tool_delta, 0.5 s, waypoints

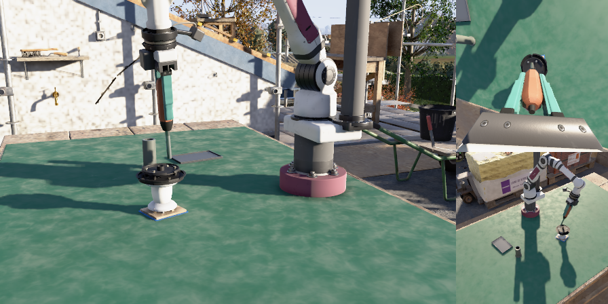R -132 159 1005, 1 97 24, 42 21 -88, 29. Camera 391, 0 24 97, 100 1 0

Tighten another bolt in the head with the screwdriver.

R512492500487490458471
